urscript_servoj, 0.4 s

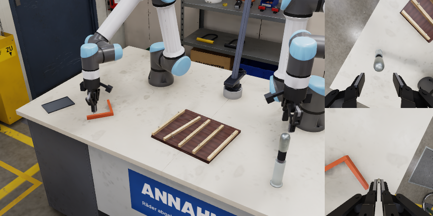R joints -20 12 118 135 85 49, 592 -451 101, 12 5 -99, 93 35 13, 6. L joints -16 -4 102 98 90 -72, 540 418 292, 0 0 -100, -83 -56 0, 62. Camera 1658 631 1026, -71 -46 -54, -54 84 -2
servoj([-0.3525, 0.2038, 2.0576, 2.3531, 1.4834, 0.8592]) # right
rq_move(236) # right
servoj([-0.2787, -0.0646, 1.7760, 1.7097, 1.5734, -1.2501]) # left
rq_move(70) # left

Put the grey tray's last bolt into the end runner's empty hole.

servoj([-0.2346, 0.2125, 2.0495, 2.2820, 1.3410, 1.0538]) # right
servoj([-0.2795, -0.0651, 1.7766, 1.7101, 1.5723, -1.2508]) # left
